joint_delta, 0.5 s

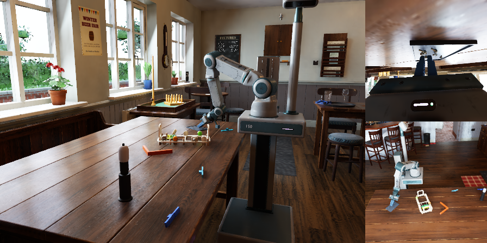R joints 106 60 -21 124 -17 -58 21, -226 -462 18, -31 -73 -61, 92 -39 0, 6. Torso joints 540. Base. Camera 1695 92 444, -92 -33 -19, -34 94 0

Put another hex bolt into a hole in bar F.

R503406505489400697560497 B500500500
